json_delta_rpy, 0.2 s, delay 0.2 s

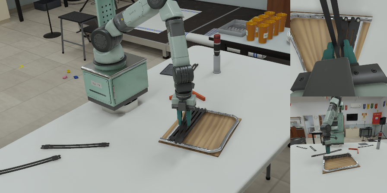R 467 -60 97, 0 0 -100, -89 -45 0, 27. Camera 1361 -1194 1006, -62 63 -47, 74 67 -8

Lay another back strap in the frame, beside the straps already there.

{"arm": {"position": {"x": 3.9, "y": 11.7, "z": 2.0}, "rotation": {"roll": -0.1, "pitch": 0.1, "yaw": -3.3}, "grip": 0.20}}
